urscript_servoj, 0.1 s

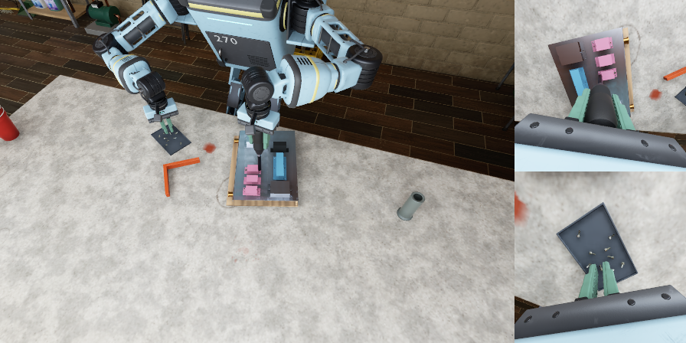R joints 92 41 -76 112 70 -93 23, 458 -172 39, 2 1 -100, 71 -71 0, 11. L joints 119 45 -84 99 -89 96 -133, 530 235 185, 1 -1 -100, -12 -99 0, 37. Torso joints 383. Base. Camera 1093 458 857, -55 -23 -81, -34 94 -3
servoj([1.6101, 0.7166, -1.3317, 1.9520, 1.2149, -1.6147, 0.4003]) # right
rq_move(230) # right
servoj([2.0822, 0.7864, -1.4665, 1.7294, -1.5508, 1.6689, -2.3198]) # left
rq_move(169) # left
set_torso([0.383])
set_base([0.000, 0.000, 0.0000])

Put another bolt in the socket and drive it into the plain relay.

servoj([2.0840, 0.7747, -1.4687, 1.7294, -1.5509, 1.6776, -2.3089]) # left
rq_move(192) # left
set_base([0.000, 0.000, 0.0001])
